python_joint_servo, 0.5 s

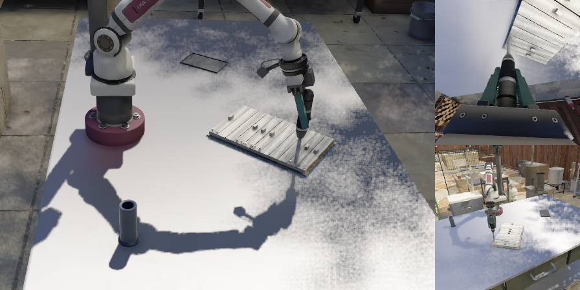R joints 23 36 86 -11 44 -12, 494 -211 165, 31 -13 -94, 40 92 0, 31. Camera 69 -1439 925, 13 82 -56, 99 -12 7
arm.servo_j([0.407, 0.626, 1.499, -0.193, 0.772, -0.202])
arm.gripper.move(0.031)

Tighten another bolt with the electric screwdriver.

arm.servo_j([0.397, 0.574, 1.568, -0.194, 0.749, -0.180])
arm.gripper.move(0.000)
